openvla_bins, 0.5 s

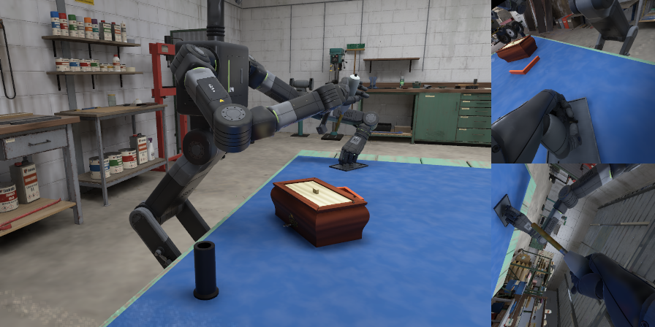R 384 -211 1194, 95 5 31, -25 -48 84, 0, tips 18 67 115, 21 79 126, 5 42 122, -12 59 120, -27 79 109. L 430 7 1615, -17 89 42, 64 -22 73, 5, tips 17 -33 106, 18 -61 107, 6 -44 74, -10 -40 66, -22 -39 59. Base. Camera 401, -1 -97 -24

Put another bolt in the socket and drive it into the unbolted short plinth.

128 128 128 128 128 128 0 128 128 128 128 128 128 128 128 128 128 128 128 128 128 128 128 137 131 128 128 128 13 128 128 128 128 128 128 128 128 128 128 128 128 128 128 128 128 128 128
